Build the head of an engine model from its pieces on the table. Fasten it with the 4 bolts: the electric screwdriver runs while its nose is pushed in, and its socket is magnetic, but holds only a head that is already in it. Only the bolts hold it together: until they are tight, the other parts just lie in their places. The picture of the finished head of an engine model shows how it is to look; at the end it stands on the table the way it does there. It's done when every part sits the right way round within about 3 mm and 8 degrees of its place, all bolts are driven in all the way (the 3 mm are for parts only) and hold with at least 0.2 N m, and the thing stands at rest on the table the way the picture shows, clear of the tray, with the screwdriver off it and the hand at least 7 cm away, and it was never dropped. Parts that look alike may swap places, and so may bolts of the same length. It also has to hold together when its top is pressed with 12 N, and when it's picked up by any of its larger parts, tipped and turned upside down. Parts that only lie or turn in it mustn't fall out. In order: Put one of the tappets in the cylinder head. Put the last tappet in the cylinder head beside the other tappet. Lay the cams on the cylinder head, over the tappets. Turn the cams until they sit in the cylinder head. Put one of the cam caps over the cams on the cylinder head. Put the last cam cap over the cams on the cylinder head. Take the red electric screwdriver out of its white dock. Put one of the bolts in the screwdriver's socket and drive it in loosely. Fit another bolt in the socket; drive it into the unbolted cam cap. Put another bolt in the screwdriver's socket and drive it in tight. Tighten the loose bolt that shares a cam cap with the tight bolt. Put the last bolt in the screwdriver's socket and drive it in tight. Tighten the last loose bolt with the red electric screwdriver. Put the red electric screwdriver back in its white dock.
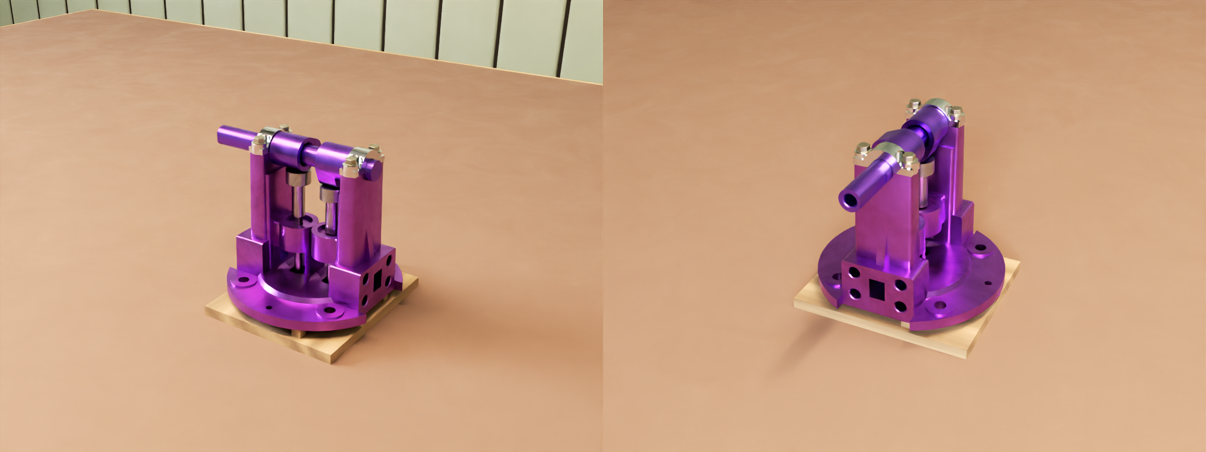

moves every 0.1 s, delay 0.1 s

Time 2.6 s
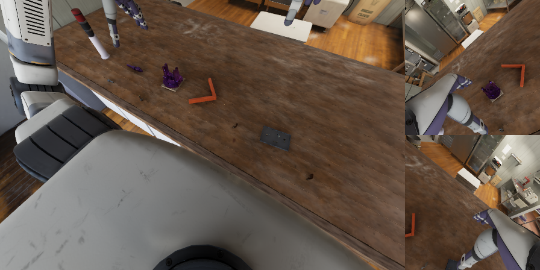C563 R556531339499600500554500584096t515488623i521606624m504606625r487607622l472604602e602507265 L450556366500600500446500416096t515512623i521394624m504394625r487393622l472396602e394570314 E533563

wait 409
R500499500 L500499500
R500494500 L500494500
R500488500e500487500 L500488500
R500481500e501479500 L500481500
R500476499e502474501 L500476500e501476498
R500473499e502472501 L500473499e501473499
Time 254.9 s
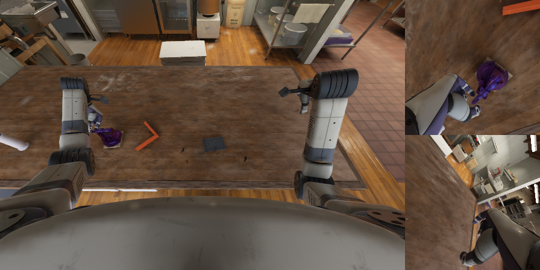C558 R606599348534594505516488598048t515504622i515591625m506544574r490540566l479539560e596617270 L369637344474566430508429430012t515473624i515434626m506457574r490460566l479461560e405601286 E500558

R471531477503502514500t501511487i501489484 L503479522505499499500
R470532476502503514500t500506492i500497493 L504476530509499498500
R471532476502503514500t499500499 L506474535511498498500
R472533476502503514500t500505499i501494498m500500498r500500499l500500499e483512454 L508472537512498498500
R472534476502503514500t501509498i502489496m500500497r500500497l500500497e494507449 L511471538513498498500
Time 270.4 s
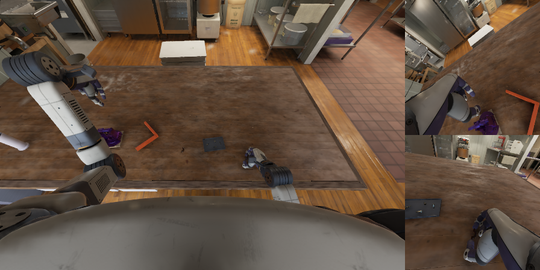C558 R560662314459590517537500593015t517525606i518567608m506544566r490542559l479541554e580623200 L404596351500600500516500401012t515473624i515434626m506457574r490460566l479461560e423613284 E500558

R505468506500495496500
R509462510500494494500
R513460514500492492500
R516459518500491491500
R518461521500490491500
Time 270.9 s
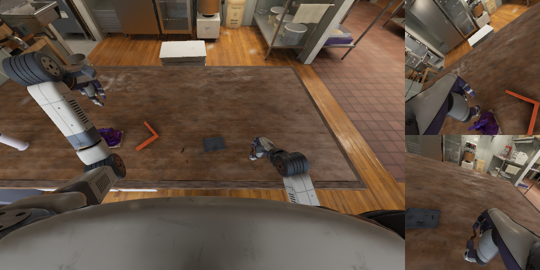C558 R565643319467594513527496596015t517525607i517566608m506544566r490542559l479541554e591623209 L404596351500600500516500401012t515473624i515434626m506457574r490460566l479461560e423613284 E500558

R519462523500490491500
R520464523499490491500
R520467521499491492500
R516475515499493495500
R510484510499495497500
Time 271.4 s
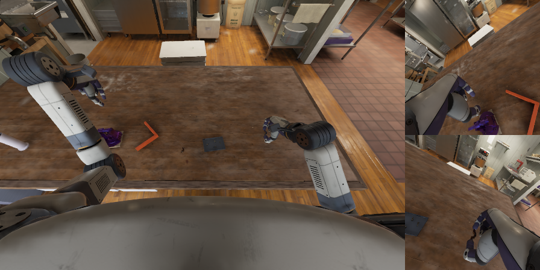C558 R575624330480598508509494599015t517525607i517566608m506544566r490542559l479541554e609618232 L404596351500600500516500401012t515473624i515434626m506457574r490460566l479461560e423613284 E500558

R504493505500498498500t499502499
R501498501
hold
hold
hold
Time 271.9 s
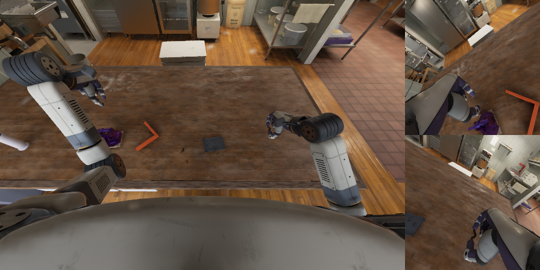C558 R577621331483598507506494600015t517525607i517566608m506544566r490542559l479541554e612616237 L404596351500600500516500401012t515473624i515434626m506457574r490460566l479461560e423613284 E500558

hold
hold
hold
hold
Ri501496499
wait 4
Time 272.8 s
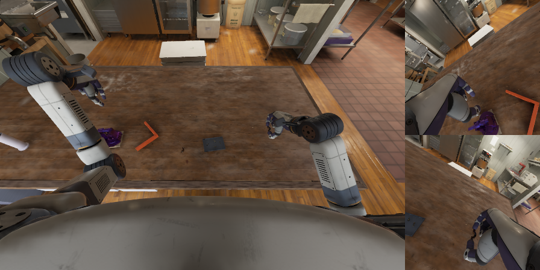C558 R577621331482598507506494600015t517525607i518566608m506544566r490542559l479541554e612616237 L404596351500600500516500401012t515473624i515434626m506457574r490460566l479461560e423613284 E500558

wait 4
B500503500
B500508500
B500515500
Rt500502498 B500522500
B500529500
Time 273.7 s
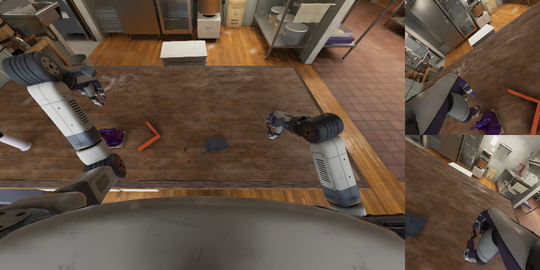C558 R577622331482598507506494600015t517525607i518566608m506544566r490542559l479541554e611616237 L403595351500600500516500401012t515473624i515434626m506457574r490460566l479461560e422613284 E500558

B500535500
B500540500
B500545500
B500550500
B500555500
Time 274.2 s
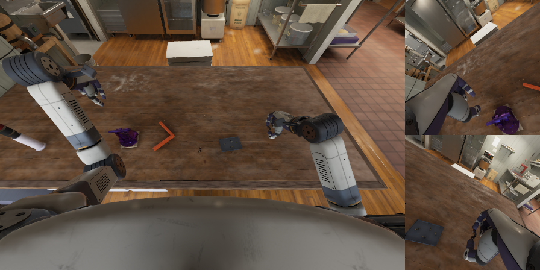C558 R577622331482598507506494600015t517525607i518567608m506544566r490542559l479541554e612616237 L404596351500600500516500401012t515473624i515434626m506457574r490460566l479461560e422613284 E500558

B500559500
B500562500
B500566499
B500568499
B500570500
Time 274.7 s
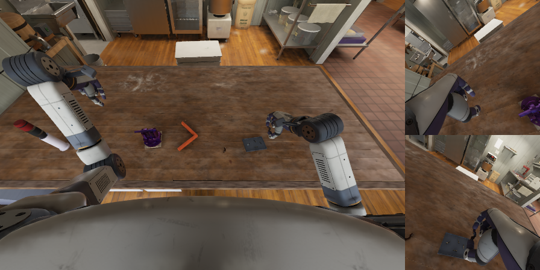C558 R577621331482598507506494600015t517525607i518567608m506544566r490542559l479541554e616616237 L404596351500600500516500401012t515473624i515434626m506457574r490460566l479461560e426613284 E500558

B500572500
B500573500
B500572500
B500571500
B500572500
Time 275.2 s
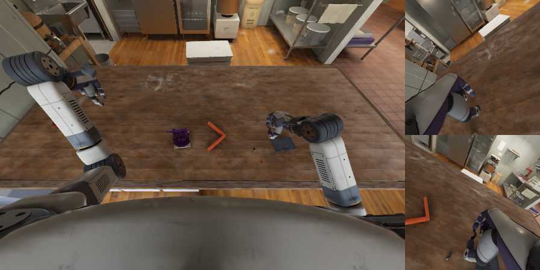C558 R577621331483598507506494600015t517525607i518567608m506544566r490542559l479541554e616616237 L404596351500600500516500401012t515473624i515434626m506457574r490460566l479461560e427613284 E500558

B500571500
B500568500
B500564500
B500560500
B500558499
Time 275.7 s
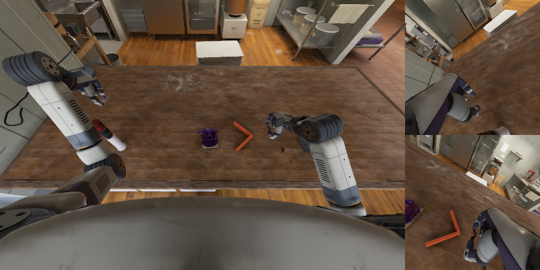C558 R578621331483598507506494600015t517525607i518567608m506544566r490542559l479541554e616616237 L404596351500600500516500401012t515473624i515434626m506457574r490460566l479461560e427613284 E500558

Rt500502499 B500553499
B500549500
B500543500
B500538500
B500532500
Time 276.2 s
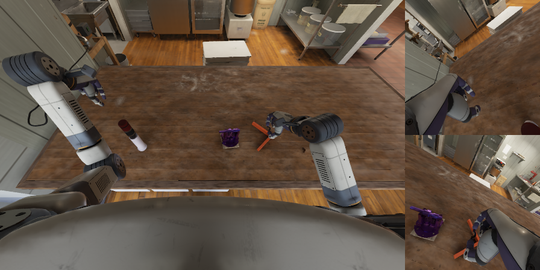C558 R578621331483598507506494600015t517525607i518566608m506544566r490542559l479541554e615616237 L404596351500600500516500401012t515473624i515434626m506457574r490460566l479461560e426613284 E500558

B500526500
B500520500
B500513500
B500506500
hold
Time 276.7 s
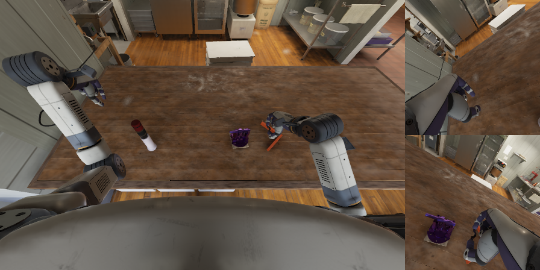C558 R578621331483598507506494600015t517525607i518566608m506544566r490542559l479541554e613616237 L404596351500600500516500401012t515473624i515434626m506457574r490460566l479461560e424613284 E500558

hold
hold
hold
hold
hold
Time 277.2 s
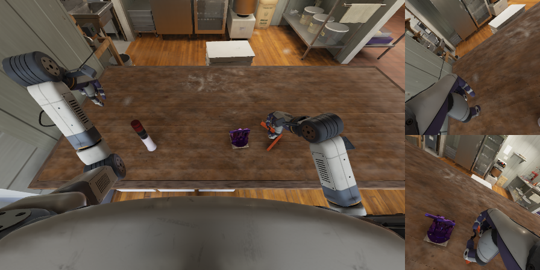C558 R577621331482598507506494600015t517525607i518566608m506544566r490542559l479541554e612616237 L404596351500600500516500401012t515473624i515434626m506457574r490460566l479461560e423613284 E500558

hold
hold
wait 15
Rt500502499
hold
hold
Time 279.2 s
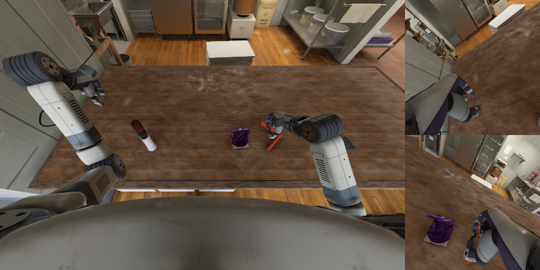C558 R577621331482598507506494600015t517525607i518566608m506544566r490542559l479541554e612616237 L404596351500600500516500401012t515473624i515434626m506457574r490460566l479461560e423613284 E500558

hold
hold
hold
hold
hold
hold
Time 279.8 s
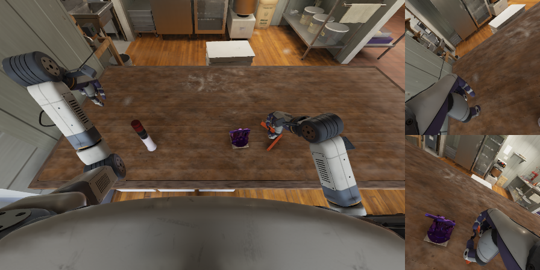C558 R577621331482598507506494600015t517525607i518566608m506544566r490542559l479541554e612616237 L404596351500600500516500401012t515473624i515434626m506457574r490460566l479461560e423613284 E500558

hold
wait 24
R500500500500500499500
R499502500500500497500
R498504501501499493500
R496506502501499488500
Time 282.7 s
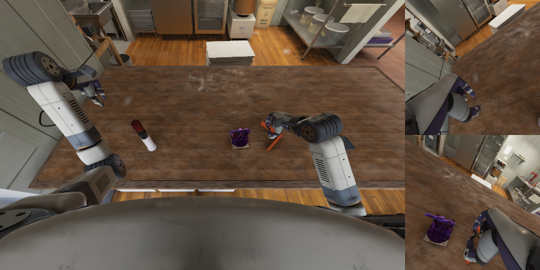C558 R577622331484599507506494600015t517525607i518566608m506544566r490542559l479541554e612616237 L404596351500600500516500401012t515473624i515434626m506457574r490460566l479461560e423613284 E500558

R494508503501499484500
R493509504501499482500
R493509504501498482500
R493509504501498482500
R493508504500498482500
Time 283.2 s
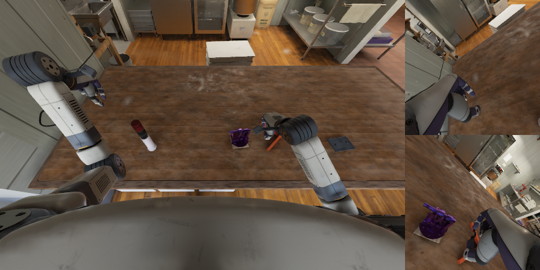C558 R575626333513599509501491600015t517525607i518566608m506544566r490542559l479541554e612616243 L404596351500600500516500401012t515473624i515434626m506457574r490460566l479461560e423613284 E500558

R492508505500499482500
R491508506501499482500
R491507506500498481500
R491507506500498481500
R491507507500499481500
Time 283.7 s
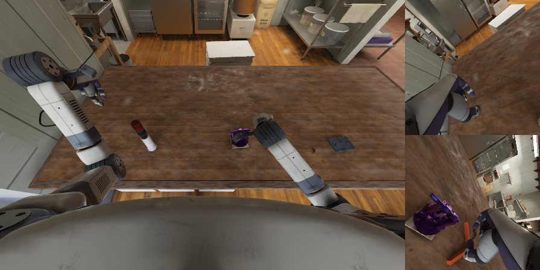C558 R573630336545589510495491599015t517525607i518566608m506544566r490542559l479541554e607618252 L404596351500600500516500401012t515473624i515434626m506457574r490460566l479461560e423613284 E500558

R491506507500499482500
R491505507500499482500
R491506507500499482500
R492506507499499482500
R492505507499499481500
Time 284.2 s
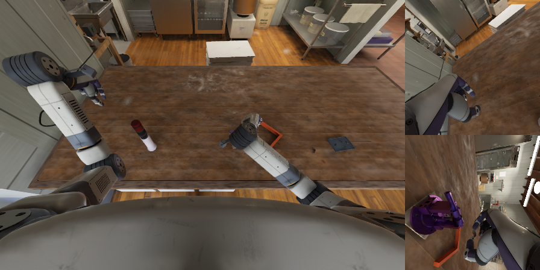C558 R569632340572568511491494599015t517525607i518566608m506544566r490542559l479541554e599620261 L404596351500600500516500401012t515473624i515434626m506457574r490460566l479461560e423613284 E500558

R492505507500499481500
R492506506500499483500
R494507504499499487500e488503505
R496507503499500491500e488506498
R499508501500500495500
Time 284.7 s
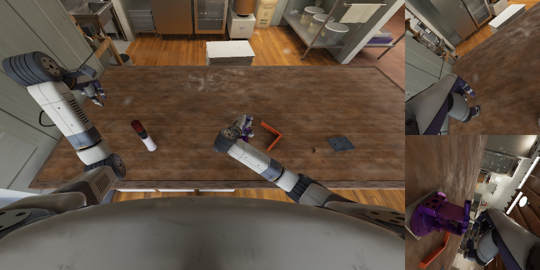C558 R566634343590542512488499599015t517525607i518566608m506544566r490542559l479541554e592620267 L404596351500600500516500401012t515473624i515434626m506457574r490460566l479461560e423613284 E500558

R500506500
R500504500
hold
R500500500
hold
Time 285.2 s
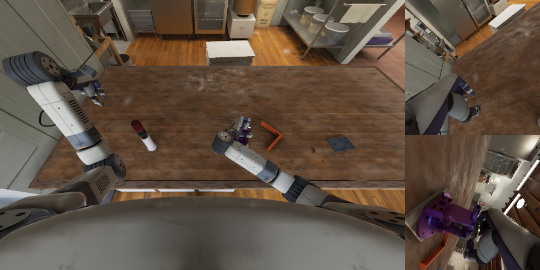C558 R565637343592538512488499599015t517525607i518566608m506544566r490542559l479541554e590622266 L404596351500600500516500401012t515473624i515434626m506457574r490460566l479461560e423613284 E500558

hold
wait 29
R500502500
R500504500499499500500
R500506500499498500500
R500506500499498500500
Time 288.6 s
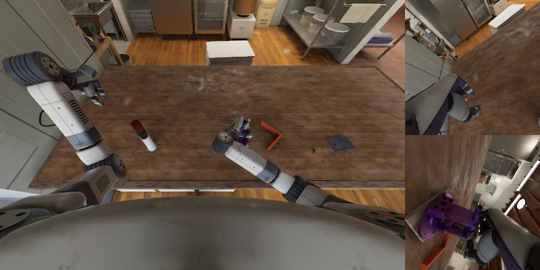C558 R565638343591539512487500599015t517525607i518566608m506544566r490542559l479541554e590622265 L404596351500600500516500401012t515473624i515434626m506457574r490460566l479461560e423613284 E500558

R499504500
hold
R499500500
R499501500
hold
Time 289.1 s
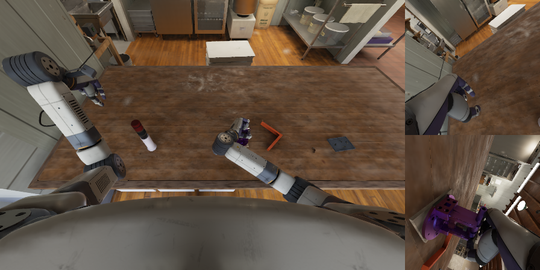C558 R565639343591539513486501599015t517525607i518566608m506544566r490542559l479541554e591622265 L404596351500600500516500401012t515473624i515434626m506457574r490460566l479461560e423613284 E500558

hold
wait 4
Rt500501499i500498499
Rt500499500i500501500
Rt500497500i500503500
Rt500495501i500505500
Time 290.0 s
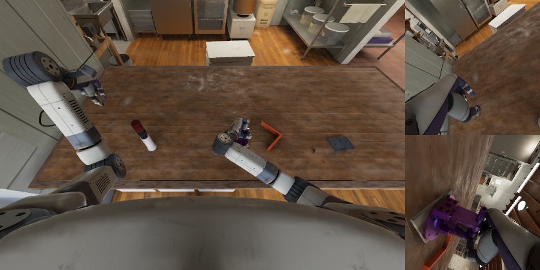C558 R565639343591539513486501599015t517525607i518567608m506544566r490542559l479541554e590622265 L404596351500600500516500401012t515473624i515434626m506457574r490460566l479461560e423613284 E500558

Rt498492500i499509499m500500503r500500502l500500502
Rt499495499m500499505r500500503l500499504
Ri499504500m500500506r500501503
Rm500500505r500500502l500499503
Rr500500502
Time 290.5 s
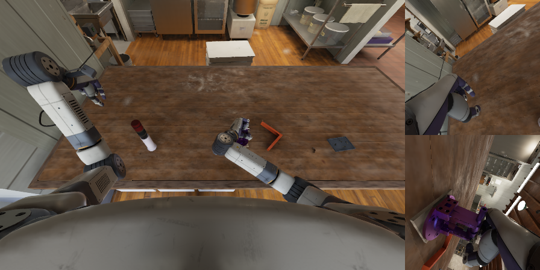C558 R565639344591539513486501599027t516518606i517576608m506543572r490542562l479540557e590622265 L404596351500600500516500401012t515473624i515434626m506457574r490460566l479461560e423613284 E500558

Rl500500501
Rm500500501r500500502l500500501
Rr500499501
Rr500499501
Rr500499501
hold
Rr500499501
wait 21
R501500500
R502500500
R503500500
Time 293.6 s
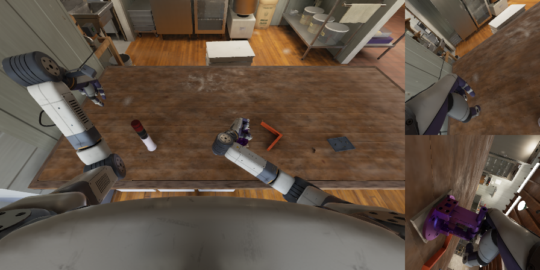C558 R565639344591539513486501599027t516518606i516576608m506544574r490540566l478539559e590622265 L404596351500600500516500401012t515473624i515434626m506457574r490460566l479461560e423613284 E500558

R503499500
R502499500
R501500500
Rt500501500i500498500
Rt500505500i500495500
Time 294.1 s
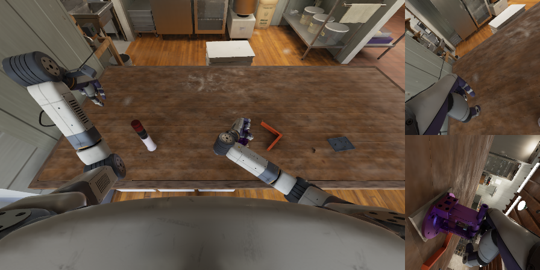C558 R566639344591539513486501599027t516518606i516576608m506544574r490540566l478539559e591622265 L404596351500600500516500401012t515473624i515434626m506457574r490460566l479461560e423613284 E500558

Ri500495500
Ri501495500
Ri501495500
Rt501501500i501495500
Rt500497500i500497500
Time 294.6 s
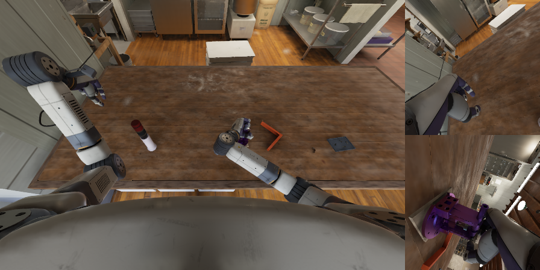C558 R566639343591539513486501599018t516523606i517569608m506544574r490540566l478539559e591622265 L404596351500600500516500401012t515473624i515434626m506457574r490460566l479461560e423613284 E500558

Rt500501500i500498499m500500499r500500499
Rt500502499i500498498m500500497r500500497l501500498
Rt500504499i500497498
Rm500500497r500500497l501500497
Rm500500497r500500497
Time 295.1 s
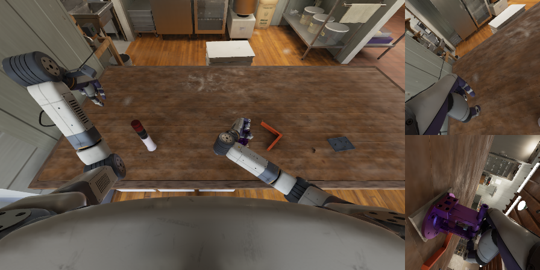C558 R566639344591539513486501599017t517524606i517567607m506544571r490540563l479539557e591622265 L404596351500600500516500401012t515473624i515434626m506457574r490460566l479461560e423613284 E500558

Rm500500497l500500498
Ri501496499m500500497r500501498l500501498
Rm500500497
Rr500501498l500501498
Rr499501499
Rr499501499
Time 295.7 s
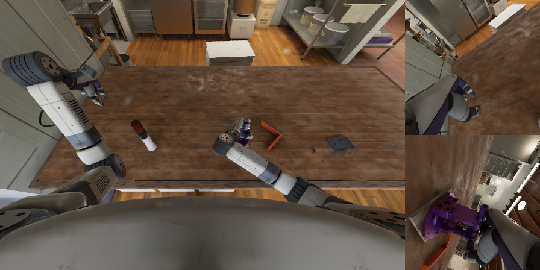C558 R566639344591539513486501599016t517524606i518567607m506544567r491541560l479540554e591622265 L404596351500600500516500401012t515473624i515434626m506457574r490460566l479461560e423613284 E500558

hold
hold
hold
hold
hold
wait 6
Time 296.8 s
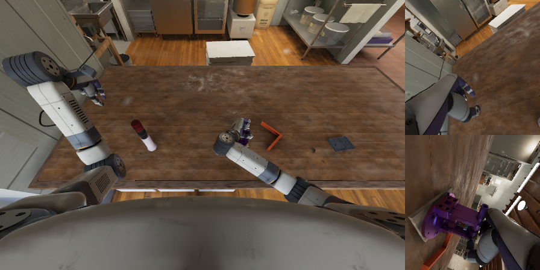C558 R566639344591539513486501599016t517524606i518567607m506544566r490541559l479541553e591622265 L404596351500600500516500401012t515473624i515434626m506457574r490460566l479461560e423613284 E500558

hold
hold
hold
hold
hold
Ri500497499
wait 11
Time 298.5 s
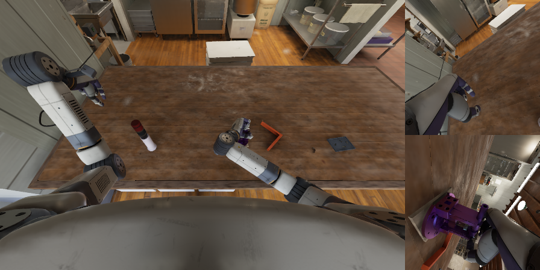C558 R566639344591539513486501599016t517524606i517567608m506544566r490541559l479541553e591622265 L404596351500600500516500401012t515473624i515434626m506457574r490460566l479461560e423613284 E500558

hold
hold
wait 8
Rt500501500i500498500
Rt500499500i500501500
Rt500497500i500502500
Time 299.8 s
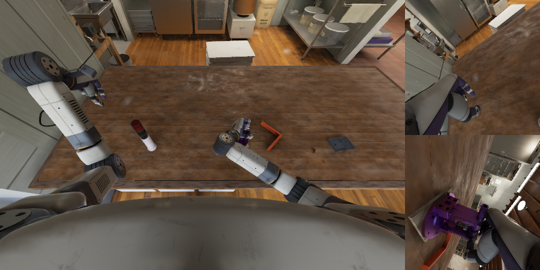C558 R566639344591539513486501599016t517524606i517568608m506544566r490541559l479541553e591622265 L404596351500600500516500401012t515473624i515434626m506457574r490460566l479461560e423613284 E500558

Rt499495501i499504499
Rt497493501i499508500m500500502r500500502l500500502
Rt499496500i499507500m500500505r500500503l500499504
Rm500500506r500500504
Ri500501500m500500505l501498503
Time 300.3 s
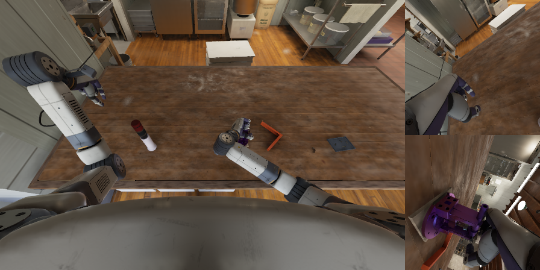C558 R566639344591539513486501599027t515517607i516576608m506543569r490541561l478540556e591622265 L404596351500600500516500401012t515473624i515434626m506457574r490460566l479461560e423613284 E500558

Rm500500503r500500502l501499503
Rm500500502r500500502l500500502
hold
hold
Rr500499501
Rl501500500
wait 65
R499499500
R498496500
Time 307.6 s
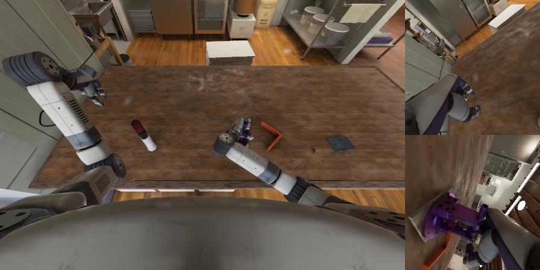C558 R566639344591539513486501599027t516517607i516576608m506543574r490540566l479539559e591622265 L404596351500600500516500401012t515473624i515434626m506457574r490460566l479461560e423613284 E500558

R496491499
R495486500
R497481503501500502500
R504477508501500507500
R513476513502501511500
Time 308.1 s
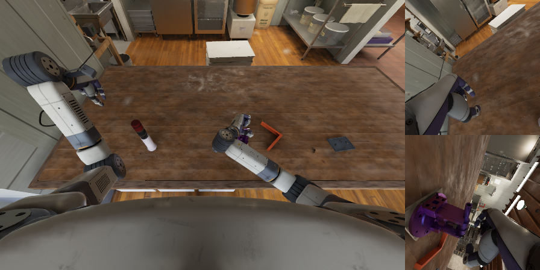C558 R565632344590541514485499599027t516517607i516576608m506543574r490540566l479539559e591621266 L404596351500600500516500401012t515473624i515434626m506457574r490460566l479461560e423613284 E500558

R524475516503501515500
R531478516503501518500
R537483513503502518500
R541488509503502518500e529489489
R543493505502502518500
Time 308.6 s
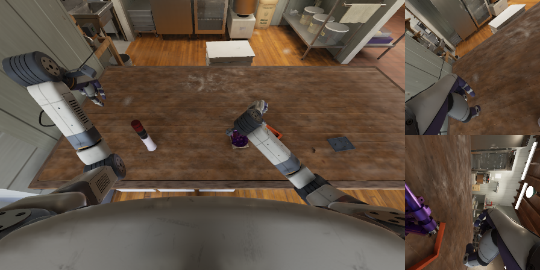C558 R579622352575565514490491599027t516517607i516576608m506543574r490540566l479539559e599618266 L404596351500600500516500401012t515473624i515434626m506457574r490460566l479461560e423613284 E500558

R544497501502502518500
R545501499503502518500
R545504497503503518500
R545507495502503518500
R544509493501503518500
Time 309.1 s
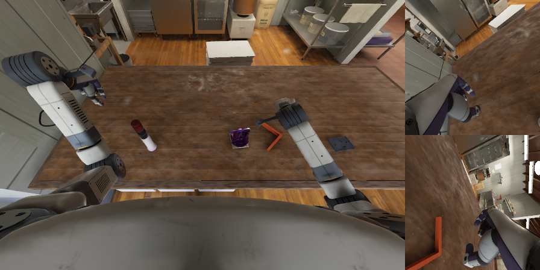C558 R602623352549586514498484599027t516517607i516576608m506543574r490540566l479539559e615612254 L404595351500600500516500401012t515473624i515434626m506457574r490460566l479461560e423613284 E500558

R543511491501503518500
R541513490501503518500
R541516488501503518500
R539518487501503518500
R538519485500504518500
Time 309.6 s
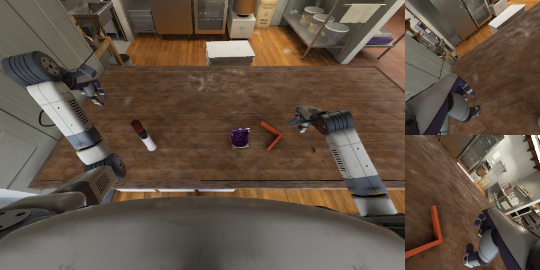C558 R623631346519597514509484598027t516517607i516576608m506543574r490540566l479539559e624606237 L404595351500600500516500401012t515473624i515434626m506457574r490460566l479461560e423613284 E500558

R537520484500504517500
R536522483500503517500
R534524482499503518500
R531526481499504518500
R528528480499504518500
